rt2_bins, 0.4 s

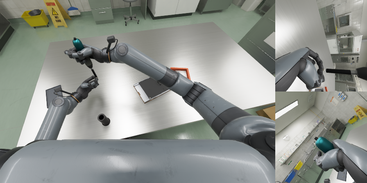R 432 274 320, -68 74 2, 74 68 1, 0, tips 38 59 105, 24 38 69, 6 36 69, -13 33 63. L 479 225 136, 41 -88 25, -83 -24 51, 0, tips 17 -41 107, 24 -52 108, 6 -44 66, -13 -42 59. Base. Head 0 60. Camera 117 0 611, 50 0 -87, 0 -100 0

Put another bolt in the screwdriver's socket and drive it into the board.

0 128 128 128 128 128 128 255 128 128 128 128 128 128 128 128 128 128 128 128 128 128 134 126 130 127 255 128 128 128 128 128 128 128 128 128 128 128 128 128 128 128 128 128
